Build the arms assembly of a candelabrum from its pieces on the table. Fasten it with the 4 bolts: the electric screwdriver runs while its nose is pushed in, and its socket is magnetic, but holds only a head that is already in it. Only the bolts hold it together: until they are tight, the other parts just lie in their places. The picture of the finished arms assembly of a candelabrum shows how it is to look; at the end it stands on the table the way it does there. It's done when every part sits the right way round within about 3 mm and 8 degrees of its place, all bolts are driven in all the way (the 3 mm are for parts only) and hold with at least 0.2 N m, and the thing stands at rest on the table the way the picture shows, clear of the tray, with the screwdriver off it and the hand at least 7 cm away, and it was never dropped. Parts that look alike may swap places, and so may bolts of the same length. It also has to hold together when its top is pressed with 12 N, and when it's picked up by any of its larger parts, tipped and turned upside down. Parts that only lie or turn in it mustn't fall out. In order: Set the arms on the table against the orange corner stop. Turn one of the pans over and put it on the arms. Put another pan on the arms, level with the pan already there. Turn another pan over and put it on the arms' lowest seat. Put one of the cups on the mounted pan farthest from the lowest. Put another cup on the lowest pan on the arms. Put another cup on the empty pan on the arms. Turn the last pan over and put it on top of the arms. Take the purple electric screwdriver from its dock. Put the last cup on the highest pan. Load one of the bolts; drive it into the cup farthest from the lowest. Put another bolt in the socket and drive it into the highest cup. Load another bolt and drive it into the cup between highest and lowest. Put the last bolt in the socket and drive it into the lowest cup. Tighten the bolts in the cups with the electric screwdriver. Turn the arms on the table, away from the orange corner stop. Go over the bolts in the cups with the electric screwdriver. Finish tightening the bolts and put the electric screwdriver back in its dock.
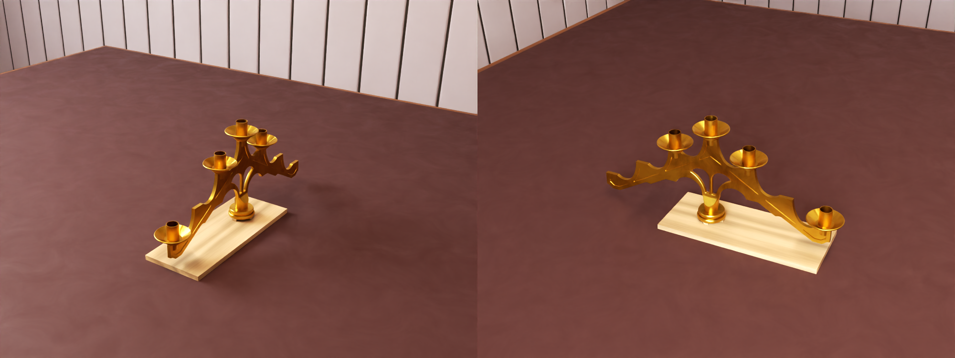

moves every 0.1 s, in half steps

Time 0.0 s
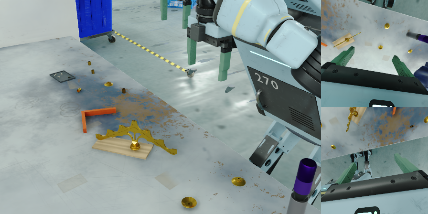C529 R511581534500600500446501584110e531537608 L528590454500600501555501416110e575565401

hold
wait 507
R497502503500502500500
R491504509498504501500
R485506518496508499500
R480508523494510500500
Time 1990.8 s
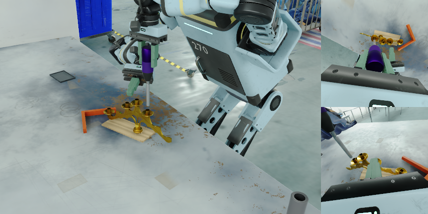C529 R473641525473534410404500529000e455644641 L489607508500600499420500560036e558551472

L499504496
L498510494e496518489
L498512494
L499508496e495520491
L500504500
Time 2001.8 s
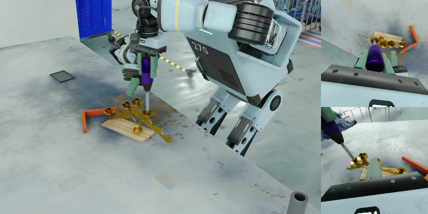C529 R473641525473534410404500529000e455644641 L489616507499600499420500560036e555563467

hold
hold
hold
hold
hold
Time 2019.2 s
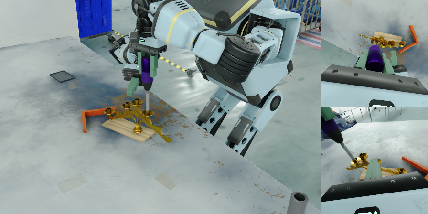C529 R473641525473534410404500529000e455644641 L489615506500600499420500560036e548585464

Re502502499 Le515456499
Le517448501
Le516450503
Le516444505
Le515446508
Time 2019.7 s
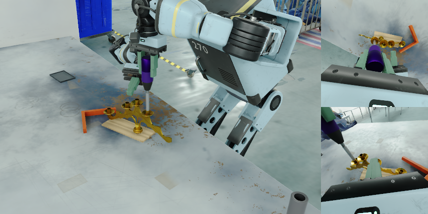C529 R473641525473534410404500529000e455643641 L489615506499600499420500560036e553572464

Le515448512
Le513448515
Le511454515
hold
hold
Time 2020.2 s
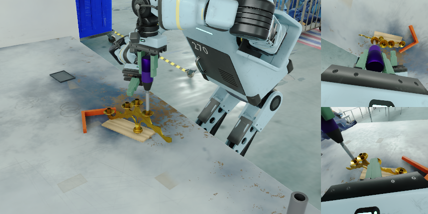C529 R473641525473534410404500529000e455644641 L489615507499600499420500560036e556560467

hold
hold
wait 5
L500500500
L500506500
L500514500
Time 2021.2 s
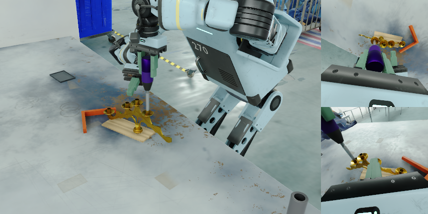C529 R473641525473534410404500529000e455644641 L489616507499600499420500560036e556561467

L500516500
L500512500
L500506500
L499498498
L499494498
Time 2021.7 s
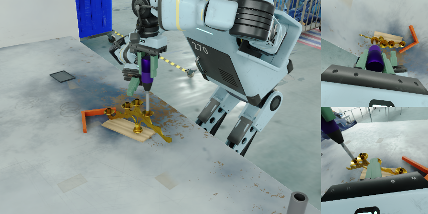C529 R473641525473534410404500529000e455644641 L489615506500600499420500560036e556561467

L500498500
hold
hold
hold
Le481568481
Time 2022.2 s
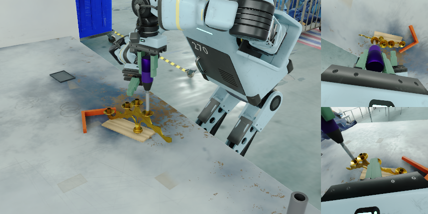C529 R473641525473534410404500529000e455644641 L489615507499600499420500560036e556561467

hold
hold
hold
hold
hold
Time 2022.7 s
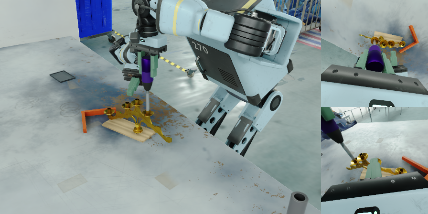C529 R473641525473534410404500529000e455644641 L489615507500600499420500560036e553569465

hold
hold
hold
hold
hold
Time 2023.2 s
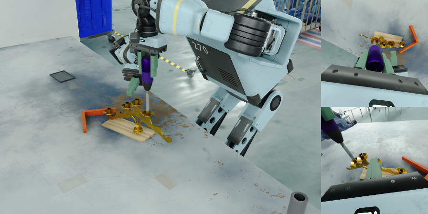C529 R473641525473534410404500529000e455644641 L489615506500600499420500560036e553569465

hold
hold
hold
hold
hold
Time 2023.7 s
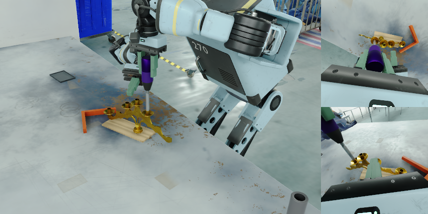C529 R473641525473534410404500529000e455644641 L489615506500600499420500560036e553569465

hold
hold
hold
hold
hold
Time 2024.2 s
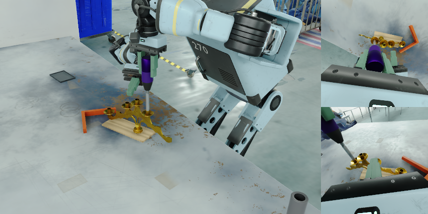C529 R473641525473534410404500529000e455644641 L489615507500600499420500560036e553569465

hold
hold
hold
hold
hold
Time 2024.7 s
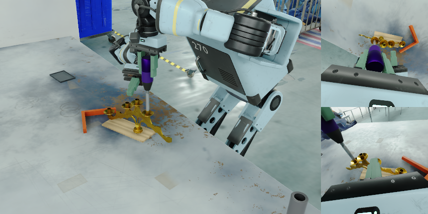C529 R473641525473534410404500529000e455644641 L489615507500600499420500560036e553569465

hold
hold
hold
hold
hold
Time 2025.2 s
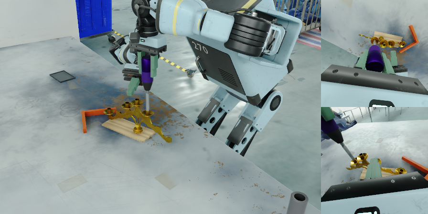C529 R473641525473534410404500529000e455644641 L489615506500600499420500560036e553569465

hold
hold
hold
hold
hold
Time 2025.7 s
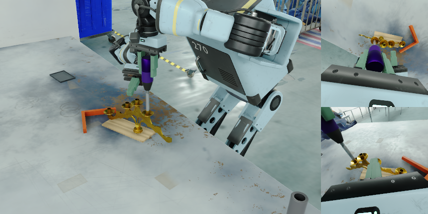C529 R473641525473534410404500529000e455644641 L489615506500600499420500560036e553569465

hold
hold
hold
hold
hold
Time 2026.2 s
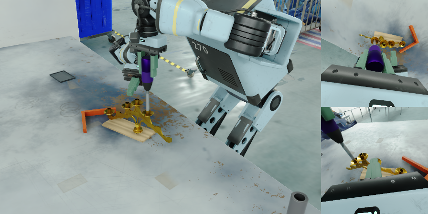C529 R473641525473534410404500529000e455644641 L489615506500600499420500560036e553569465

hold
hold
hold
hold
hold
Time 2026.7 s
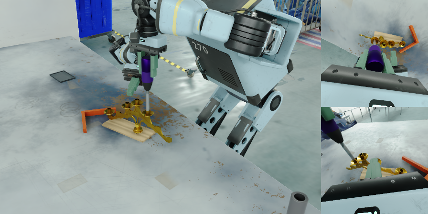C529 R473641525473534410404500529000e455644641 L489615506500600499420500560036e553569465

hold
hold
hold
hold
hold
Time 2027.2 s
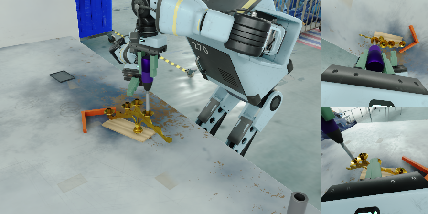C529 R473641525473534410404500529000e455644641 L489615506500600499420500560036e553569465

hold
hold
hold
hold
hold
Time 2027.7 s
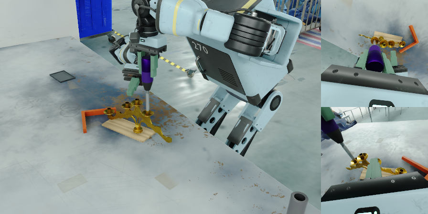C529 R473641525473534410404500529000e455644641 L489615506500600499420500560036e553569465

hold
hold
hold
hold
hold
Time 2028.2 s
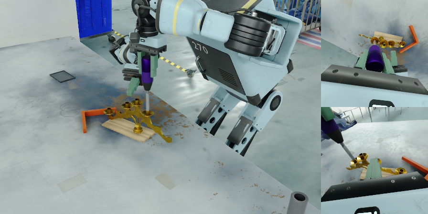C529 R473641525473534410404500529000e455644641 L489615506500600499420500560036e553569465

hold
hold
hold
hold
hold
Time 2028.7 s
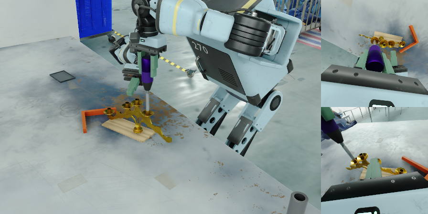C529 R473641525473534410404500529000e455644641 L489615506500600499420500560036e553569465

hold
hold
hold
hold
hold
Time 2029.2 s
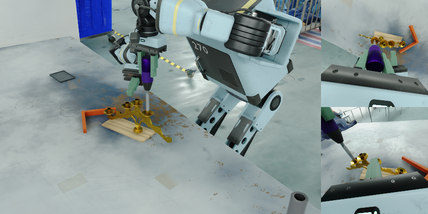C529 R473641525473534410404500529000e455644641 L489615506500600499420500560036e553569465

hold
hold
hold
hold
hold
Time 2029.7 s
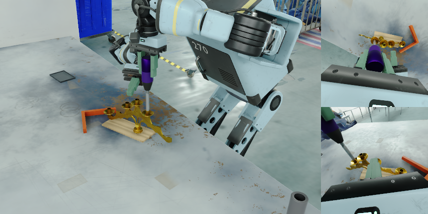C529 R473641525473534410404500529000e455644641 L489615506500600499420500560036e553569465

hold
hold
hold
hold
L500502500
